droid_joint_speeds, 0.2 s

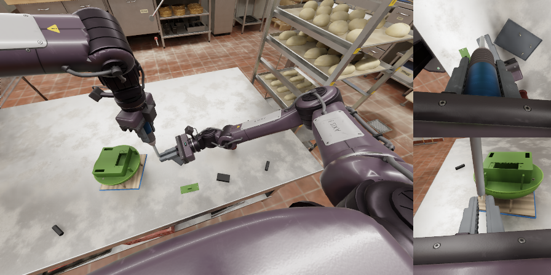R joints 77 37 -124 90 20 32 -112, 469 48 140, 0 98 -22, 100 0 0, 9. L joints 126 18 -116 100 -71 32 49, 469 58 294, 0 1 -100, 87 -49 -1, 34. Torso joints 733. Base. Head -18 53. Camera 127 -24 676, 57 -19 -80, -31 -95 0

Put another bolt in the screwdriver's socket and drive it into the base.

[0.03, 0.07, -0.01, 0.03, -0.02, 0.06, 0.03, 0.91, 0.05, 0.02, 0.02, 0.00, -0.03, 0.04, -0.04, 1.00, 0.000, 0.000, 0.000, 0.00, 0.00, 0.00]
